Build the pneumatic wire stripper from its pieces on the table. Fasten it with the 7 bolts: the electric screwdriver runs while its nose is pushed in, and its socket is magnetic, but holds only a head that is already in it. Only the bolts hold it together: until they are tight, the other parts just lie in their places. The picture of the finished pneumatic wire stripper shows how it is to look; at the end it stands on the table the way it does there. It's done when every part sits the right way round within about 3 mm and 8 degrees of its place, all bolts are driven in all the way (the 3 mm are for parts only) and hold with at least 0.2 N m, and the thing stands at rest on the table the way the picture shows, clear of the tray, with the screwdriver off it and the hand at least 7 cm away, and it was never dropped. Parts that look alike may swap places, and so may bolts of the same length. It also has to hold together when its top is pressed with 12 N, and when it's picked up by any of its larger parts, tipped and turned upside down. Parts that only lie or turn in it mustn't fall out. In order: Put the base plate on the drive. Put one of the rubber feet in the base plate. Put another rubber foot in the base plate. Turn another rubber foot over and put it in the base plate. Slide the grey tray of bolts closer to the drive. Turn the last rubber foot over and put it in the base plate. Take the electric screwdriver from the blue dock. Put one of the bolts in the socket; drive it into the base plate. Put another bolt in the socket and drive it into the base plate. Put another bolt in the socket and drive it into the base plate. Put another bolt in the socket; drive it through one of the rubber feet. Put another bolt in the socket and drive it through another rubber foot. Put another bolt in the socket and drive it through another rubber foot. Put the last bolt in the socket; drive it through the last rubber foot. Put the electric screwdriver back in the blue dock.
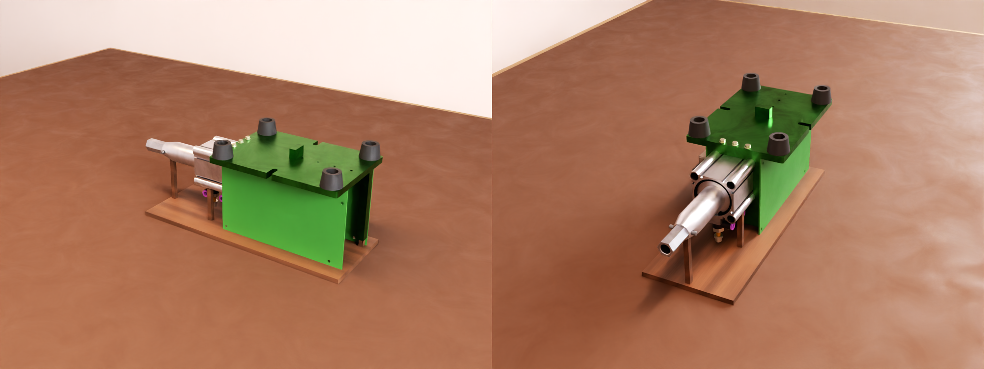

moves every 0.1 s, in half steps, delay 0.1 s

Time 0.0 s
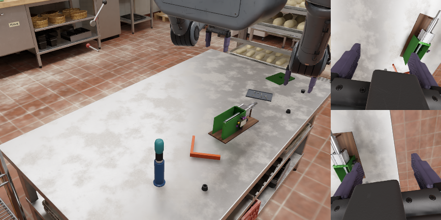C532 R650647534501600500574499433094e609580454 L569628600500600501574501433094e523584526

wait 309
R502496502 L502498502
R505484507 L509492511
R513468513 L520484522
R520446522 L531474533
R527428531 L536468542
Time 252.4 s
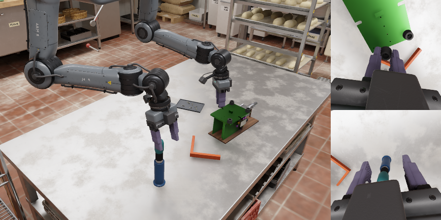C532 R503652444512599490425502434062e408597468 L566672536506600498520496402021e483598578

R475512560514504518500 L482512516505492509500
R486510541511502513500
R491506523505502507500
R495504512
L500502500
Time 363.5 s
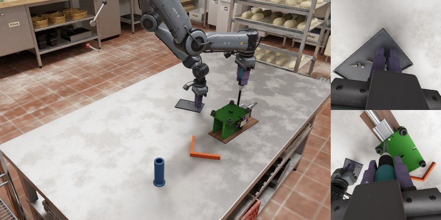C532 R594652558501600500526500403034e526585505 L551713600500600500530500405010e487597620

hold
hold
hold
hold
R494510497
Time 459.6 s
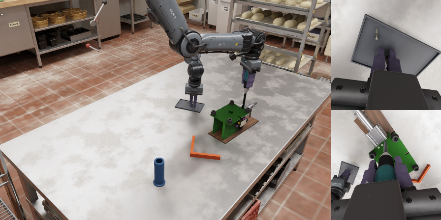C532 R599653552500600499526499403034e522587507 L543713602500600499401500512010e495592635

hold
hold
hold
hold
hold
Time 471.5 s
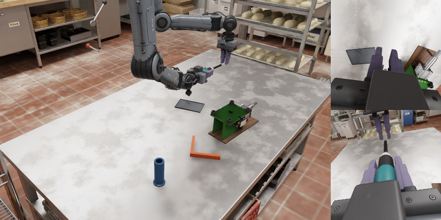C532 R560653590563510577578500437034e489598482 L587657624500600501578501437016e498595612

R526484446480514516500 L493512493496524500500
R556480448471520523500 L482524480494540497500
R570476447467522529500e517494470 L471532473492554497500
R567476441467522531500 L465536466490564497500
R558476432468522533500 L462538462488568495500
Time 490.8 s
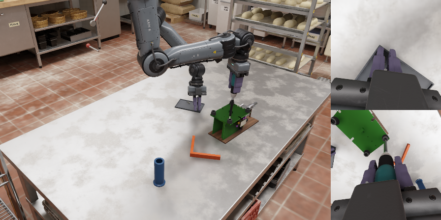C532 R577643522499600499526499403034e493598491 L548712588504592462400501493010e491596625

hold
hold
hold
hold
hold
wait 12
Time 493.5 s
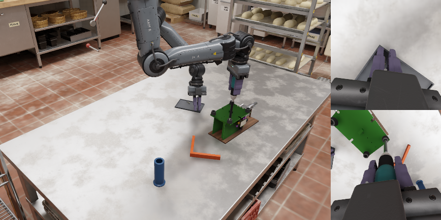C532 R577646522499600499526499403034e493598491 L548712588504592462400501493010e491596625

R500510500
hold
hold
R500504500
R502494500
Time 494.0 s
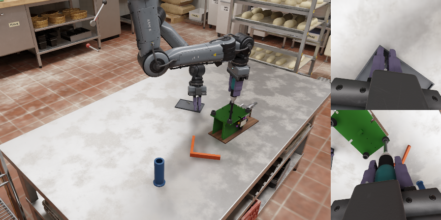C532 R577648522499600499526499403034e493598491 L548712588504592462400501493010e491596625

hold
hold
hold
hold
hold
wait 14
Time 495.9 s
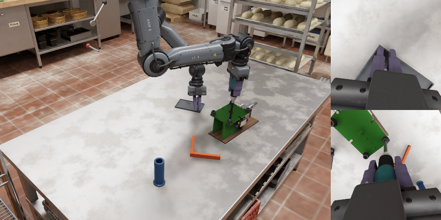C532 R578647522499600499526499403034e493598491 L548712588504592462400501493010e491596625

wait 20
R498502500
R498506498
R498508498
R498508498
R498508498
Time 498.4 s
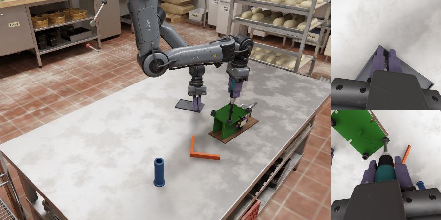C532 R577649522499600499526500403034e493598490 L548712588504592462400501493010e491596625

hold
R498508500
hold
hold
R496506500
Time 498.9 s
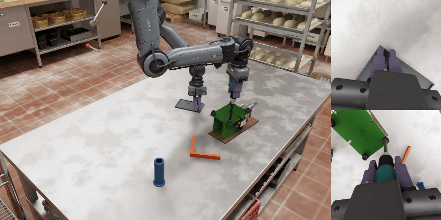C532 R577649521500600499526499403034e493598490 L548712588504592462400501493010e491596625

R496508500
hold
hold
hold
R498508500
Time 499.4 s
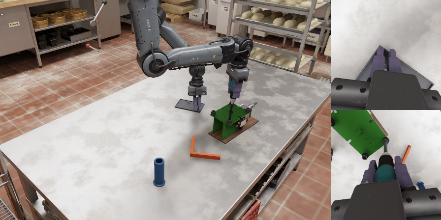C532 R577649521499600500526500403034e493598490 L548712588504592462400501493010e491596625

hold
hold
R496508500
hold
R496506498
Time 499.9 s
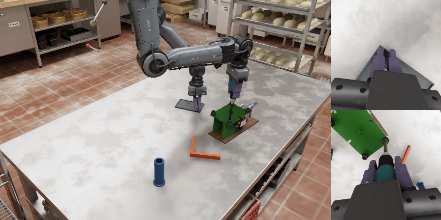C532 R577649521500600499526499403034e492598490 L548712588504592462400501493010e491596625

R496508498
hold
R496508498
hold
hold
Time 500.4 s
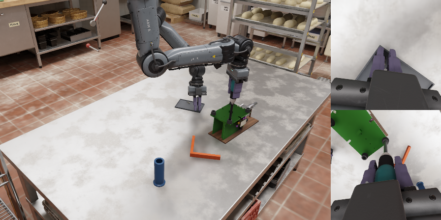C532 R577649521500600499526500403034e492598490 L548712588504592462400501493010e491596625

R496510500
R496510502
R496508502
R496508502
hold
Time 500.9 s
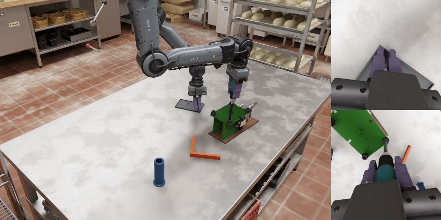C532 R577649521500600499526500403034e492598490 L548712588504592462400501493010e491596625

hold
hold
hold
hold
hold
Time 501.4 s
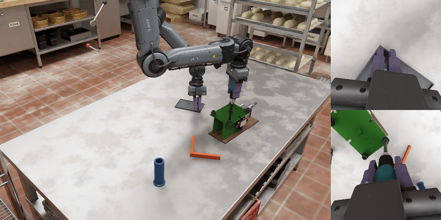C532 R577649522500600499526499403034e492598490 L548712588504592462400501493010e491596625

R496508498
hold
hold
hold
R496506500
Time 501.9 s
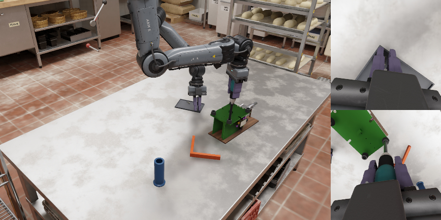C532 R577649521499600499526499403034e492598490 L548712588504592462400501493010e491596625

hold
hold
hold
hold
hold
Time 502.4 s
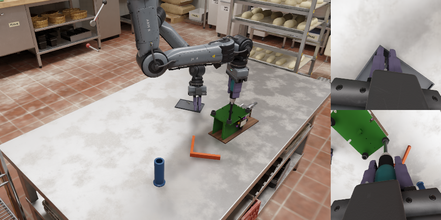C532 R577649521500600499526499403034e492598490 L548712588504592462400501493010e491596625

hold
hold
hold
R498510500
hold
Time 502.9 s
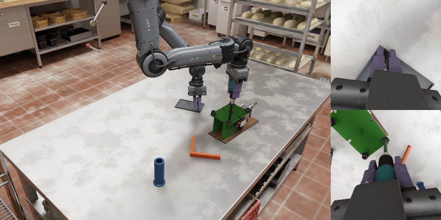C532 R577649521500600499526500403034e492598490 L548712588504592462400501493010e491596625

R498506498
hold
R496508498
R494510499
hold
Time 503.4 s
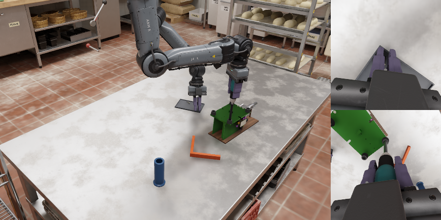C532 R577649521500600499526499403034e492598490 L548712588504592462400501493010e491596625

hold
hold
hold
hold
hold
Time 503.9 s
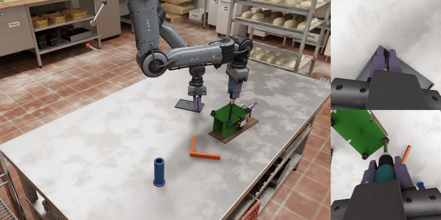C532 R577649521500600499526499403034e492598490 L548712588504592462400501493010e491596625

hold
R498506500
R498502500
R500500500
R500500502
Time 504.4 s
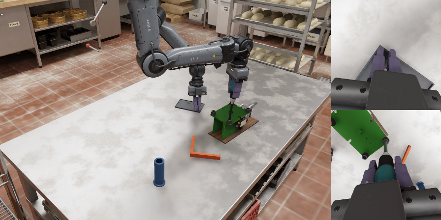C532 R577649521499600499526499403034e492598490 L548712588504592462400501493010e491596625

R502500502
R502498502
R502494500
R502492500
hold
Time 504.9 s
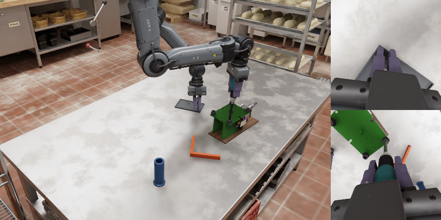C532 R577648522499600499526499403034e493598491 L548712588504592462400501493010e491596625

hold
hold
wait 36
R502502500
R502506500
R500506500
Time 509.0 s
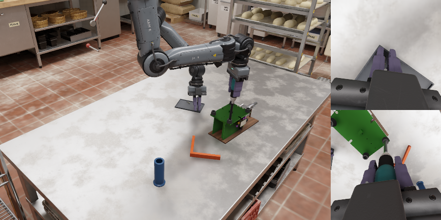C532 R578648522499600499526499403034e493598491 L548712588504592462400501493010e491596625

R498508498
hold
hold
R496506500
R496508500
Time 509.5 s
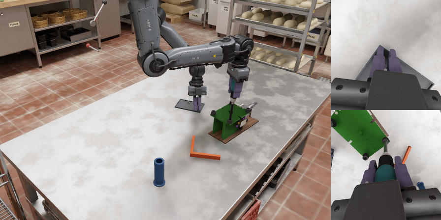C532 R578649522499600500526500403034e493598491 L548712588504592462400501493010e491596625

hold
R496508498
hold
hold
R496508500
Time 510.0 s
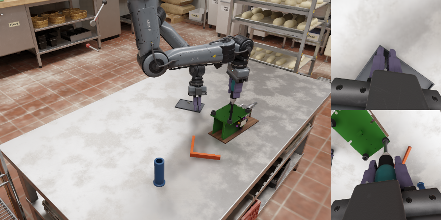C532 R578649522500600500526500403034e493598490 L548712588504592462400501493010e491596625

hold
R496508498
R496508498
hold
R494508497
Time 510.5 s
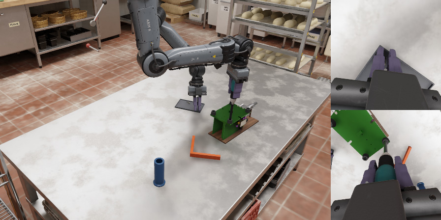C532 R577650522500600500526500403034e493598490 L548712588504592462400501493010e491596625

hold
hold
R496510498
R496510496
hold
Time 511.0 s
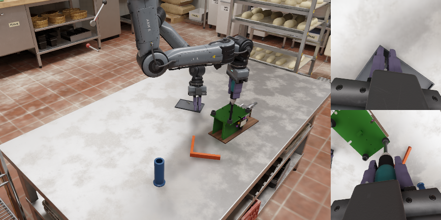C532 R577650521500600500526500403034e492598490 L548712588504592462400501493010e491596625

hold
R494510497
hold
R494510499
hold
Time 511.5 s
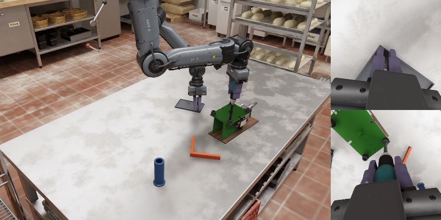C532 R577650521500600500526500403034e492598490 L548712588504592462400501493010e491596625

hold
R494510499
hold
hold
R496510498
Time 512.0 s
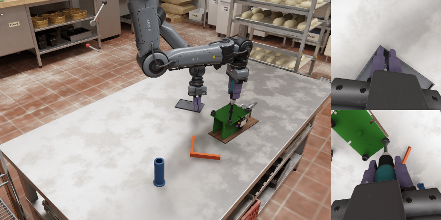C532 R577650522500600499526499403034e493598490 L548712588504592462400501493010e491596625

hold
R494510497
R494510497
hold
hold
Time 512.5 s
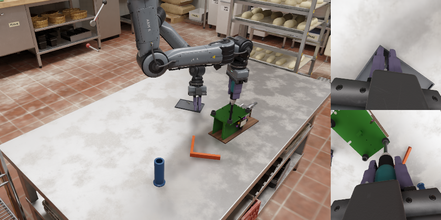C532 R577651522500600500526500403034e492598490 L548712588504592462400501493010e491596625

hold
hold
R494510497
hold
hold
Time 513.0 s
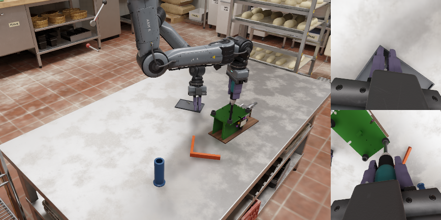C532 R577651522500600500526500403034e492598490 L548712588504592462400501493010e491596625

R496510498
hold
hold
R494510497
hold
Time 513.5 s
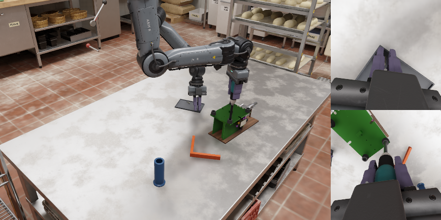C532 R577651522500600500526500403034e493598490 L548712588504592462400501493010e491596625

hold
hold
hold
hold
R494508497
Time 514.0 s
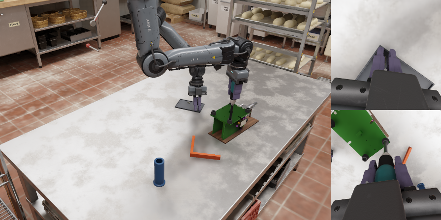C532 R577651522500600500526500404034e492598490 L548712588504592462400501493010e491596625

hold
hold
R496508498
hold
hold
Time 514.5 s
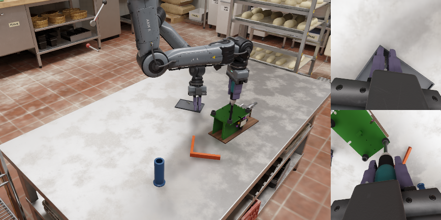C532 R577651522500600500526500403034e492598490 L548712588504592462400501493010e491596625

hold
hold
R494508497
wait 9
L498500500500500500490
hold
hold
hold
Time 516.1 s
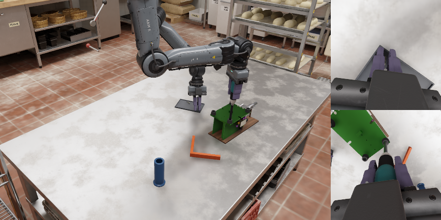C532 R577651522500600500526500403034e492598490 L548712588504592462400501493010e491596625

hold
hold
L498494500
L498478500
R496504498 L502462502500494502500
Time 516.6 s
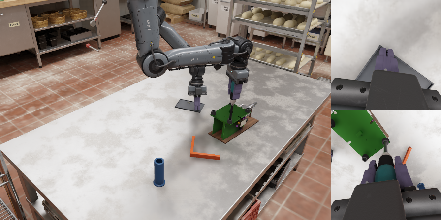C532 R577651522500600500526500403034e492598490 L548711588504592462400501493002e490596625

R496494498 L507450509501482508500
R498486500 L516444518504468515500
R500478500 L525450525506452519500
R504464502500500500500 L533456530508442521500
R503454512502498498500 L537458530510436521500
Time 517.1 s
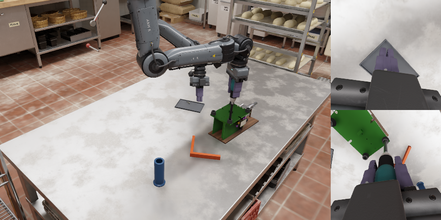C532 R577648522500600499526499403034e493598490 L552698592504594466405492469002e483596627

R502454534507494491500 L537458530510436521500
R501474566514486479500 L537458532508436519500
R496492590521480472500 L537456532508436519500e508506459
R489494601524476468500 L535456532510436517500
R487492601526476465500 L537458530510436515500
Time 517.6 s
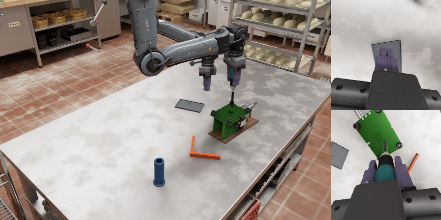C532 R577640535513599510536505407034e489598493 L562686601503597476444482419002e484598619

R483494601526476465500 L537458532511436513500
R477494600526476465500 L537456532511434513500
R472492596526476463500 L537456532511434511500
R466488593528476461500 L535456532511434509500
R456486590529476459500 L533456532509436507500
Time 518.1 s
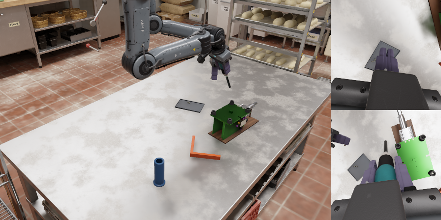C532 R572638562539584538558509419034e481599485 L572674609502599487505487401002e488598610

R449484585529476457500 L533458534509436507500
R444482576529478457500 L535460532511436507500
R453488567526482463500 L535462528510440505500
R480504556517488476500 L527468525508450501500
R505514545507494487500 L522474520508462501500
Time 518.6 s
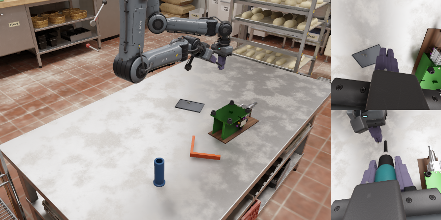C532 R559635586555550567577501436034e475598478 L583662619500600497566498425002e494597610

R517512532 L516482516506474501500
R512510517 L509490509502484500500
L502496502
hold
hold
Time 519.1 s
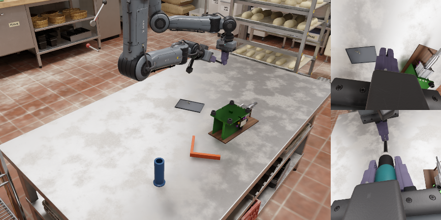C532 R562637592556547568578500437034e478599482 L586658622500600501578500438002e496596611

hold
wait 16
R502500500
R506504505
R509508511
R509510513
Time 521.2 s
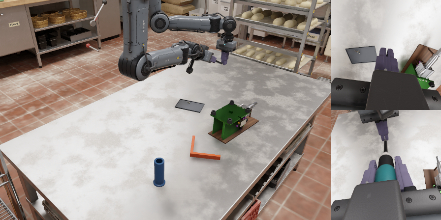C532 R562638593556547568578500437034e479599483 L586658622500600501578500437002e496596611

R509510513
L500498500
R502500502
hold
hold
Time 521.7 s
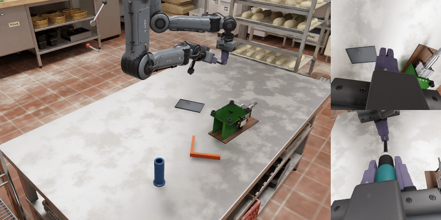C532 R564640595556547568578500437034e481599485 L586658622500600501578500437002e496596611

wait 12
R502500500
R504502502
R505502507
R507502509
R509502511
R509502513
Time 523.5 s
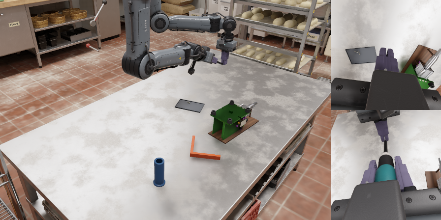C532 R564640596556547568578500437034e481599486 L586658622501600501578500437002e496596612

R509502511
R507500507
R504498502 L498500496
R500498500
R498496498
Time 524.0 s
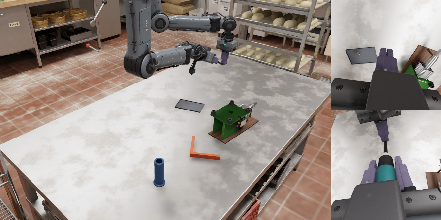C532 R565641597555548568578500437034e482599488 L586658622501600501578500437001e496596612

R496496498502500498500
R498496498
R498496498
hold
hold
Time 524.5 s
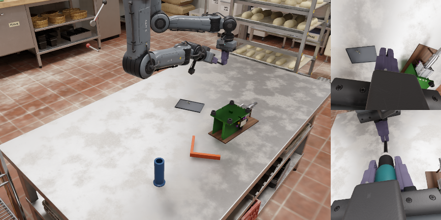C532 R565641596556548568577500437034e482599487 L586658622500600501578500437002e496596611

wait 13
L500504500502498500515
L500504500502498500514
L502502502500500498500
hold
R498500498
